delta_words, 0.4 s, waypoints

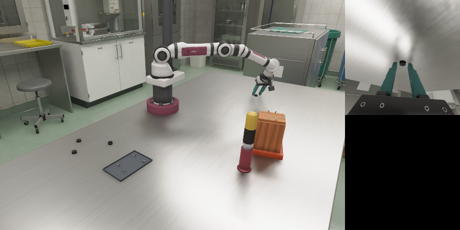R 504 510 1381, -4 83 56, -100 0 -7, 30. Camera 530, 0 43 90, 100 0 0

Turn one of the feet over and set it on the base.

R down 5 tipaway 0
